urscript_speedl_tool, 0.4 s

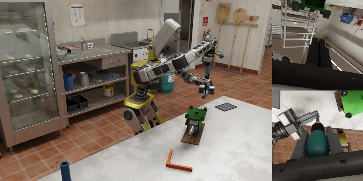R 481 466 1553, 0 100 0, -52 0 -86, 34. L 483 631 1562, -36 9 -93, 93 0 -36, 2. Base. Camera 798, 0 35 94, 100 1 0

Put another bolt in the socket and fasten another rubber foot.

speedl(in_tool([0.000, 0.000, -0.002, 0.00, 0.00, 0.00]), a=5) # right
rq_move(197) # right
speedl(in_tool([0.000, 0.000, 0.001, 0.00, 0.00, 0.00]), a=5) # left
rq_move(214) # left
set_base([0.000, 0.000, 0.000])
